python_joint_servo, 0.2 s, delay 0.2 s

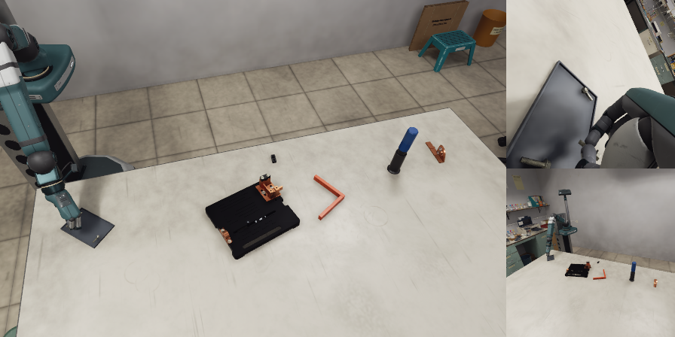R joints 65 52 96 -4 -24, 319 -568 23, -21 -14 -97, 69 -72 -4, 0, tips 18 38 105, 19 52 107, 7 45 63. Torso joints 606. Base. Camera 903 -1182 1047, 0 65 -76, 100 0 0
arm.servo_j([1.142, 0.900, 1.668, -0.071, -0.420])
arm.gripper.move(0.000)
arm.move_thumb(0.018, 0.038, 0.105)
arm.move_index(0.019, 0.052, 0.107)
arm.move_middle(0.007, 0.045, 0.063)
torso.move(0.606)
base.move(0.000, 0.000, 0.000)

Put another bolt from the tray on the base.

arm.servo_j([1.144, 0.838, 1.688, -0.029, -0.421])
arm.move_thumb(0.019, 0.046, 0.101)
arm.move_index(0.021, 0.044, 0.102)
arm.move_middle(0.007, 0.044, 0.063)
